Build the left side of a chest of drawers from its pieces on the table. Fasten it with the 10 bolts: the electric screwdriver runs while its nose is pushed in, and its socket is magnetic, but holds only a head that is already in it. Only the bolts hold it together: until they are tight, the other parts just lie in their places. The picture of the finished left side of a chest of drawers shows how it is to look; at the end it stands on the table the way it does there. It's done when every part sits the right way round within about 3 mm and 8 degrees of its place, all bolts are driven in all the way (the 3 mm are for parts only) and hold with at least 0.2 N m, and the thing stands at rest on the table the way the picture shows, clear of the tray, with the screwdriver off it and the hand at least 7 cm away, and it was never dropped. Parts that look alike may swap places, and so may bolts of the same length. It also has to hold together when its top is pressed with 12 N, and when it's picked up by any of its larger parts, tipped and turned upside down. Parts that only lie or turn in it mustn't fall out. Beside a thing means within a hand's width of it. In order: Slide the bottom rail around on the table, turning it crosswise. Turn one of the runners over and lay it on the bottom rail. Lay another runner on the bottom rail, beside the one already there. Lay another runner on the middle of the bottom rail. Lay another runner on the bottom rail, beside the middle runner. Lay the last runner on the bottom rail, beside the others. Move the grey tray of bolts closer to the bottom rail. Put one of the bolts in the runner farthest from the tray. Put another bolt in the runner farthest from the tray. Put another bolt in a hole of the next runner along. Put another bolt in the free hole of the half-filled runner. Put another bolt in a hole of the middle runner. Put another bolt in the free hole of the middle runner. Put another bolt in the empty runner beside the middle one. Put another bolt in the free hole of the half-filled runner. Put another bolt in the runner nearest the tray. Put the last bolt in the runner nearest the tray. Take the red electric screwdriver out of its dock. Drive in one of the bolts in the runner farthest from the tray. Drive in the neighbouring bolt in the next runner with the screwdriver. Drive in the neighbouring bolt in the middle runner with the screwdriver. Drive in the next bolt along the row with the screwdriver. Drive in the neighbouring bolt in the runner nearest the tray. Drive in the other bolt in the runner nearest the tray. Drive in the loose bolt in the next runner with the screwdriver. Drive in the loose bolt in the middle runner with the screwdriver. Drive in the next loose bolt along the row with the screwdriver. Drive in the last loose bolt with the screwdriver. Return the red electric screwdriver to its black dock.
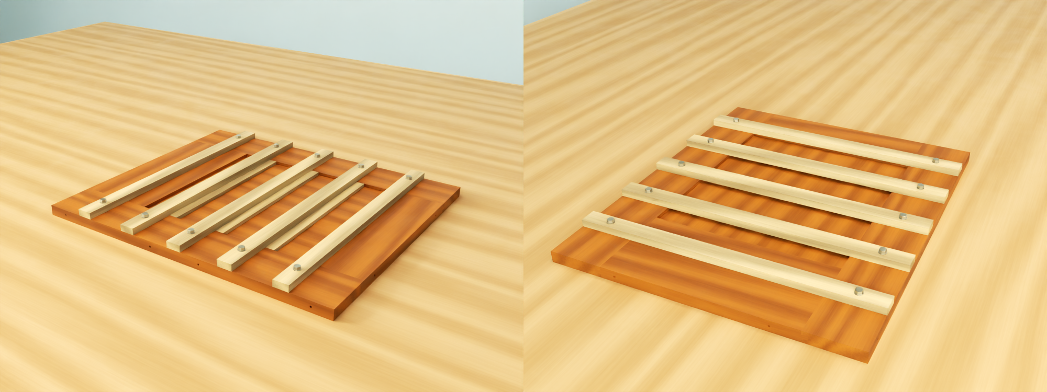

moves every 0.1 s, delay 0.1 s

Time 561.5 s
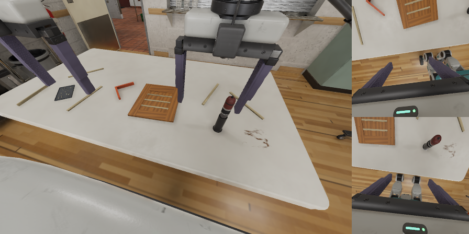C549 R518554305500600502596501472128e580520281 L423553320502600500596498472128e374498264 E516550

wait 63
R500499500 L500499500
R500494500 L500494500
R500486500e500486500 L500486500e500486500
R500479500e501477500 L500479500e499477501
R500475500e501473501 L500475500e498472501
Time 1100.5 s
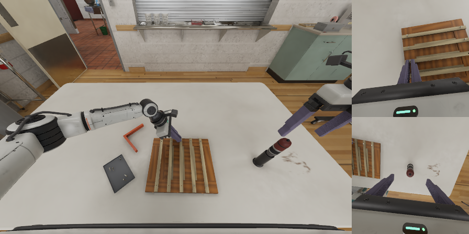C547 R601585307499600502600501499114e633542243 L502643336548588498497499400006e409567294 E500548

L500505500
L499504500
hold
L500502500
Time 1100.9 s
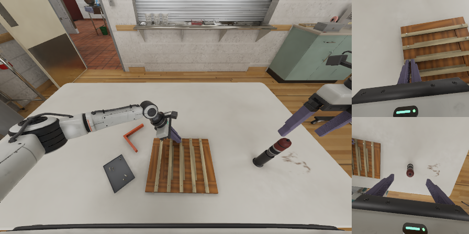C547 R601585307499600502600501499114e633542243 L501645336548588498497499400006e410569294 E500548

L500502500
L500502500
L500502500
L500503500
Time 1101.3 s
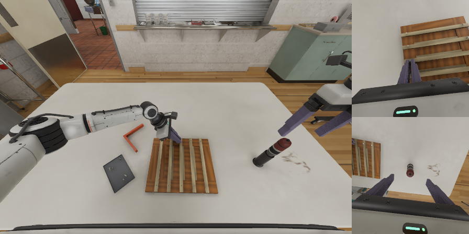C547 R601585307499600502600501499114e633542243 L501645336548588498497499400006e410569294 E500548

hold
L500501500
hold
hold
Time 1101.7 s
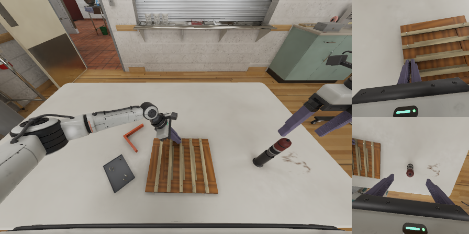C547 R601585307499600502600501499114e633542243 L501646336548588498497499400006e410569294 E500548

hold
hold
hold
hold
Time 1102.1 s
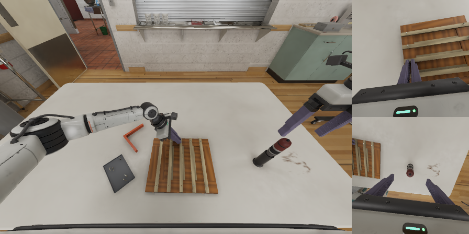C547 R601585307499600502600501499114e633542243 L501646336548588498497499400006e410569294 E500548

hold
hold
hold
hold
L500501500
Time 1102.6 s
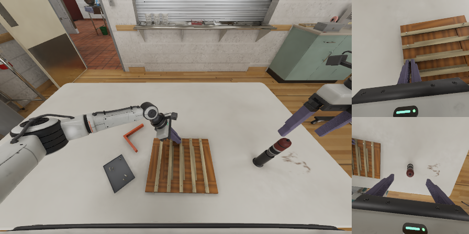C547 R601585307499600502600501499114e633542243 L501646336548588498497499400006e410569294 E500548

L500501500500500500515
L500501500500500500506
hold
hold
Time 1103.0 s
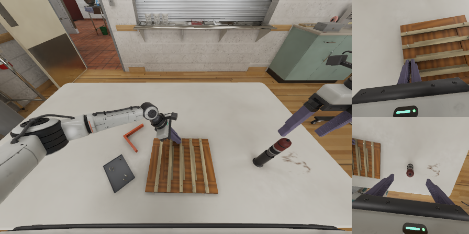C547 R601585307499600502600501499114e633542243 L501647336548588498497499400006e410570294 E500548

hold
hold
L500498500
L500495500
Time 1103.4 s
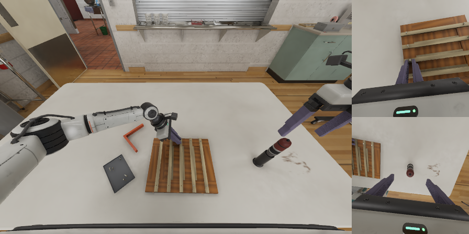C547 R601585307499600502600501499114e633542243 L501647336548588498497499400012e410570294 E500548

L497490499500501501500e497491504
L491485498500503504503
L481485495501506510500
L471487492501509515500
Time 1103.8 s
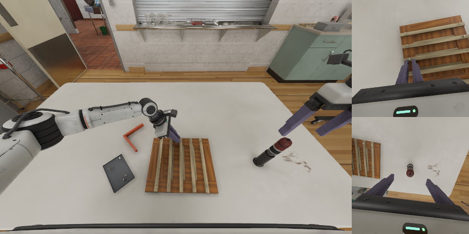C547 R601584307499600502600501499114e633542244 L497640335541591497493500400012e408563296 E500548

L463490490502511519500
L459492489503513521495
L457494489504514522500
L457495489505514522500e500478504
